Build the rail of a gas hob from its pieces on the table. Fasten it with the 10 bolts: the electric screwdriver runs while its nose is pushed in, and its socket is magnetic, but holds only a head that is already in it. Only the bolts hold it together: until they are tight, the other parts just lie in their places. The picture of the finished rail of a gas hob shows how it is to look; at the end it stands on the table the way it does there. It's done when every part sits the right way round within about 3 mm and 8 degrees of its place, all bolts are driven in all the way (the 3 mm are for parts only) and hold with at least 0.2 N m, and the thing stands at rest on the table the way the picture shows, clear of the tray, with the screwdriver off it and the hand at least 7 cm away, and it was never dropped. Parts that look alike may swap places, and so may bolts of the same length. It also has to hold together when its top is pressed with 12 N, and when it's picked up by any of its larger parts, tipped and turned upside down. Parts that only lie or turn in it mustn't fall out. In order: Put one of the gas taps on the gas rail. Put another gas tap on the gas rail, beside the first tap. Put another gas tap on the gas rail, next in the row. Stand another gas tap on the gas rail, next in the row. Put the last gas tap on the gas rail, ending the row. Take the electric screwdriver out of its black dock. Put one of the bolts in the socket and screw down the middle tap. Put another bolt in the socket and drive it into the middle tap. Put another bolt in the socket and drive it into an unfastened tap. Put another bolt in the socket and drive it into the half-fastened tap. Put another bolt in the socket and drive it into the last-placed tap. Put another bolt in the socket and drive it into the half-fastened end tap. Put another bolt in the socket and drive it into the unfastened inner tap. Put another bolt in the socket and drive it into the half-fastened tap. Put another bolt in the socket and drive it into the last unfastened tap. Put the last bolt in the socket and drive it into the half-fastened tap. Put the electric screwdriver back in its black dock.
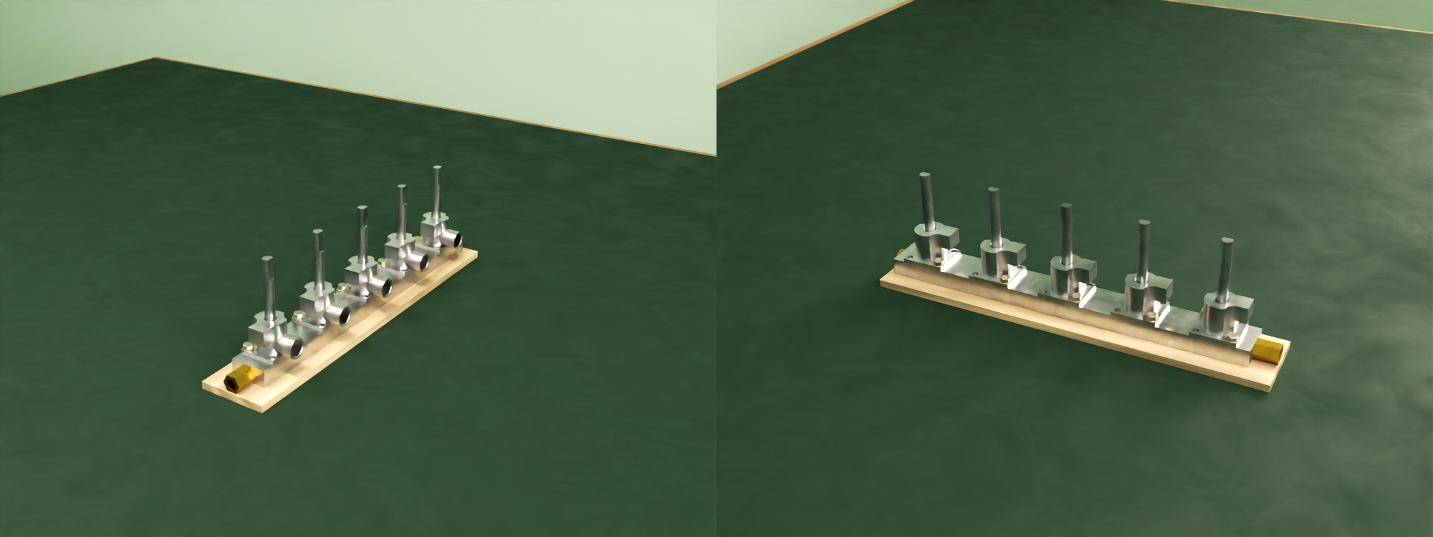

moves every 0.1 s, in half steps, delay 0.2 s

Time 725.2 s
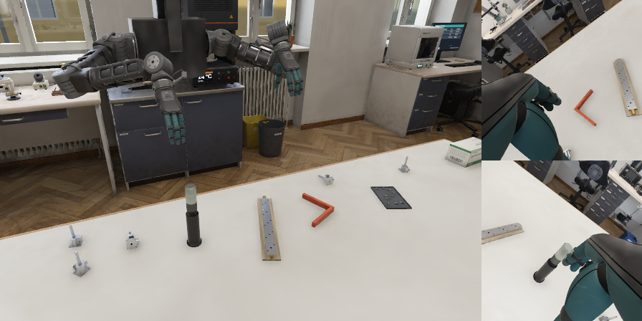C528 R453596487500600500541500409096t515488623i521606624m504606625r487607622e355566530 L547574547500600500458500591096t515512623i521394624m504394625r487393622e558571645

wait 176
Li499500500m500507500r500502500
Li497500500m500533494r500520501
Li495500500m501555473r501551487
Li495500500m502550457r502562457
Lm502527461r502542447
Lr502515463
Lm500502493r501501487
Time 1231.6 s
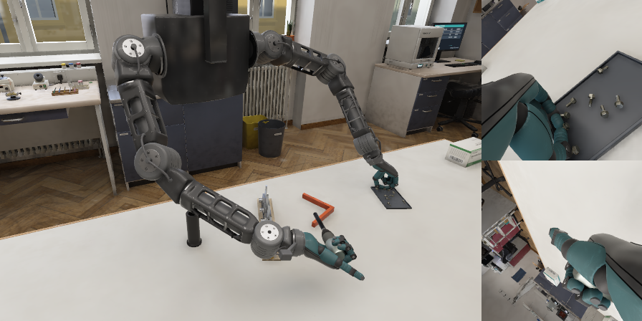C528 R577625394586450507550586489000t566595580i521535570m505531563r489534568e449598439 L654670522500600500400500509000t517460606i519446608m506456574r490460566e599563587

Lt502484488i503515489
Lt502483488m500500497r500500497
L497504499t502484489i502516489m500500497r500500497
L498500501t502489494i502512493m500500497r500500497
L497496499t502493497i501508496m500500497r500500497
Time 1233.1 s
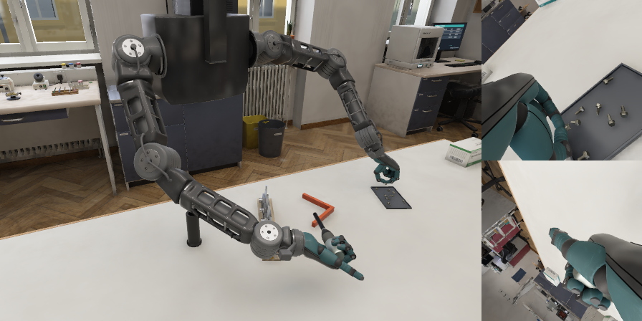C528 R576625394586450507550586489000t566595580i521535570m505531563r489534568e449598439 L653663522500600501400500509000t518460606i519446608m506456565r490458557e600558589

hold
L500500500m500500502
Lr500501501
hold
hold
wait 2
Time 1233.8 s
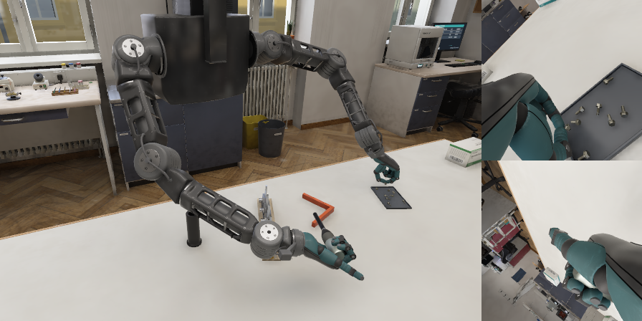C528 R576625394586450507550586489000t566595580i521535570m505531563r489534568e449598439 L653663522500600501400500509000t518460606i519446608m506456567r490459560e600558589

Lt500499500m500500501
hold
hold
hold
Lr500500501
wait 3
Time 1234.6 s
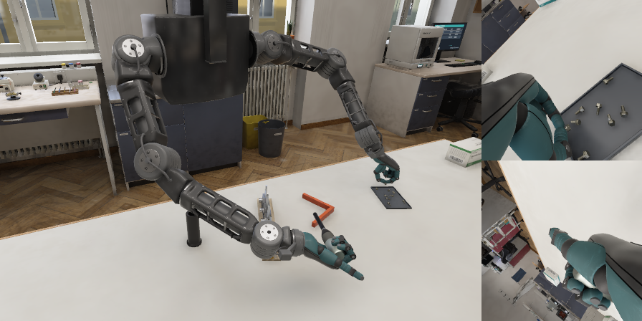C528 R576625394586450507550586489000t566595580i521535570m505531563r489534568e449598439 L653663522500600501400500509000t518460606i519446608m506456568r490459561e600558589

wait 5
L495498496497500499500
L489498493
L480496486497500499500
L472494479496500500500
L460492470494500501500
L450490462491500501500
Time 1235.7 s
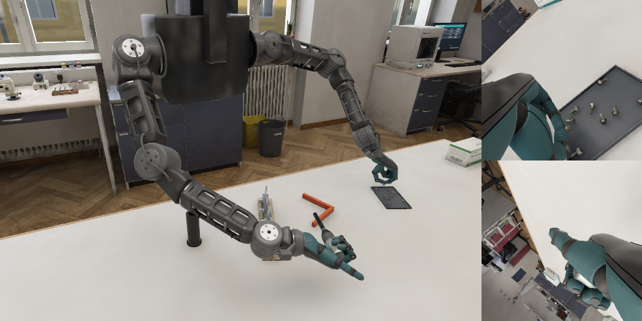C528 R576625394586450507550586489000t566595580i521535570m505531563r489534568e449598439 L649662519500600498400500509000t518460606i519446608m506456568r490459561e600558590

L440490452488500500500
L431488448487500501500
L422486446487500501500
L417482444487500501500
L416482442487500501500
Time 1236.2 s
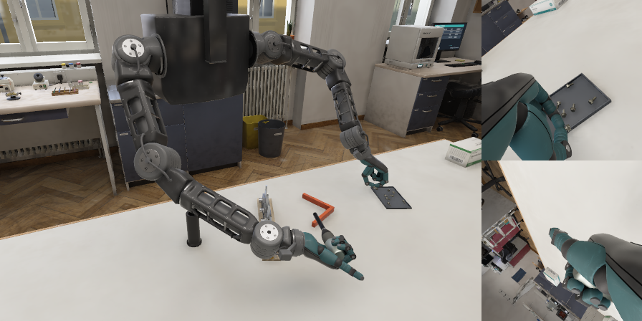C528 R576625394586450507550586489000t566595580i521535570m505531563r489534568e449598439 L632659506500599487400501509000t518460606i519446608m506456568r490459561e600560589

L419486443487500501500
L422488441487500501500e496532477
L424488440487498501500
L423484438487498501500
L421482439487500501500
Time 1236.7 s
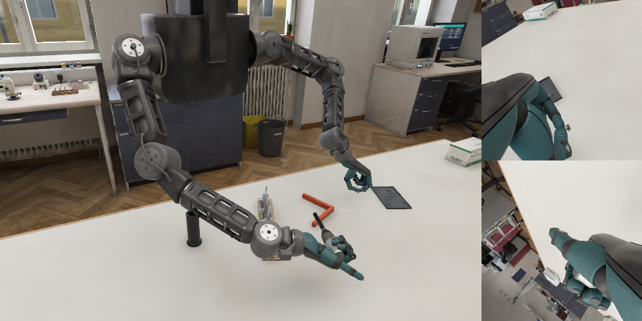C528 R577625394586450507550586489000t566595580i521535570m505531563r489534568e450598439 L608654488500597474400502508000t518460606i519446608m506456568r490459561e598568584

L422480441487500501500
L420482442485500502500e487546466
L420482442484500500500
L421482439486500499500
R500498500 L421486439487500501500
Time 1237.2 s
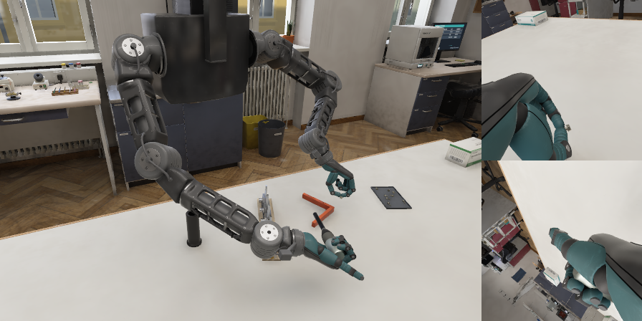C528 R576625394586450507550586489000t566595580i521535570m505531563r489534568e450598439 L589650473499593462400502508000t518460606i519446608m506456568r490459561e594581576

L423488438487500501500e470552448
L429486442488500500500
L437484444488500500500
L448486449491500501500
L459490457494500501500e479524456
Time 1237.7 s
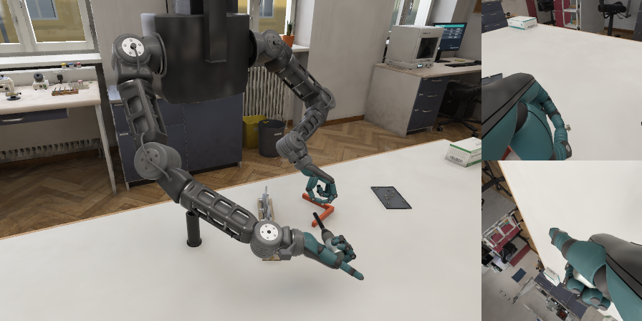C528 R576625394586450507550586489000t566595580i521535570m505531563r489534568e450598439 L569645457499588452400503507000t518460606i519446608m506456568r490459561e586595562

L471492466496500500500
L481494474496500500500
L488496484
L497498488
hold
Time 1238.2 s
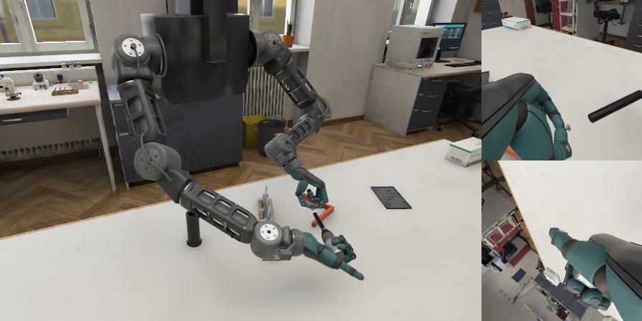C528 R576625394586450507550586489000t566595580i521535570m505531563r489534568e449598439 L561643448499586448400503507000t518460606i519446608m506456568r490459561e582599554

hold
hold
L500500500
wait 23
L499500498
L500498496
L498496489497500499500
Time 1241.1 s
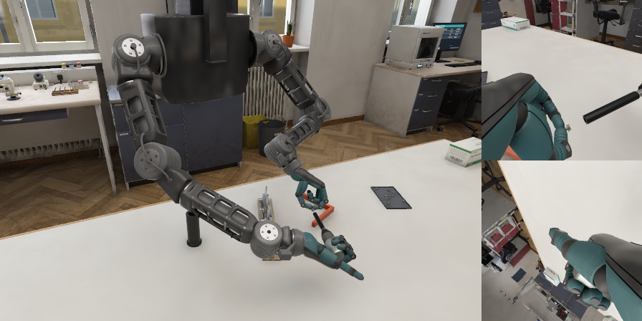C528 R576625394586450507550586489000t566595580i521535570m505531563r489534568e449598439 L561643447499586448400503507000t518460606i519446608m506456568r490459561e581600553

L498494485496500500500
L498494485
L499494487
L501496490
L500498493
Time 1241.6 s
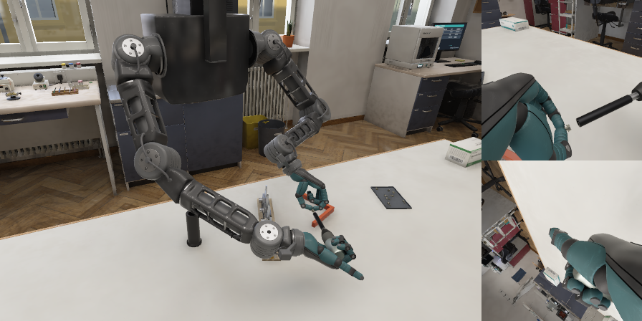C528 R576625394586450507550586489000t566595580i521535570m505531563r489534568e449598439 L561642444499585447400503507000t518460606i519446608m506456568r490459561e581600551

hold
hold
hold
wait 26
Li501503498
L501500497499500498500t500497499m500500499r500500499
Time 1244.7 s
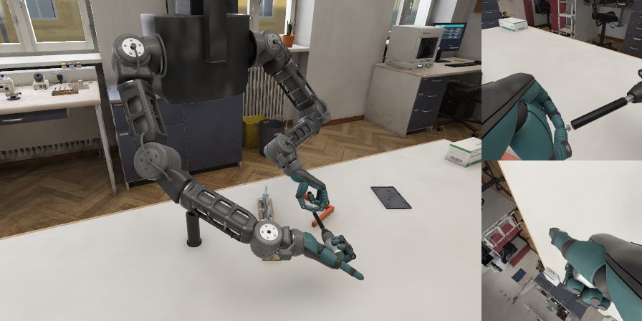C528 R576625394586450507550586489000t566595580i521535570m505531563r489534568e449598439 L561642443499585447400503507000t518460606i519446608m506456568r490459561e580600550

L501500495i501504497m500500498r500499498
L501498495
L501498495m500500498r500499498
L501500495
L502502496
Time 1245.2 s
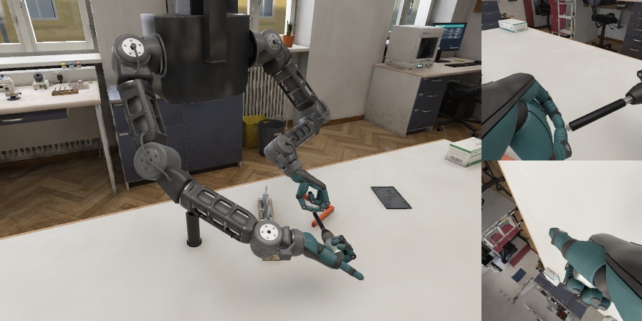C528 R576625394586450507550586489000t566595580i521535570m505531563r489534568e449598439 L561642442499584446400504507000t518460606i519447608m506456566r490458559e580600550

L502504496
L503504498
L502504499501500502500
L502504499505498501500r500500499
L502500499513492502500e496498477
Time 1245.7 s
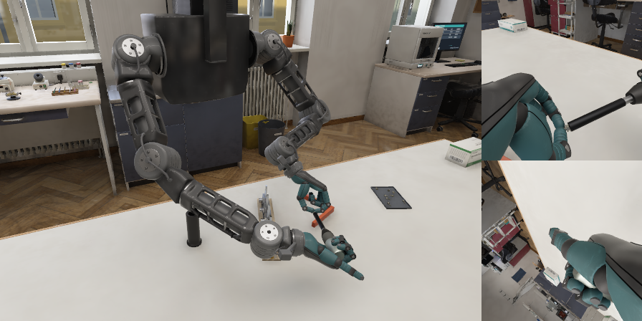C528 R576625394586450507550586489000t566595580i521535570m505531563r489534568e449598439 L562643442499585447400503507000t517460606i519447608m506456565r490458558e580601550

Ri501502493 L499496498518488503500
L498494497523486503500
L496492498524486502500t501498499
L496494498517492513500
L501496497506500527500
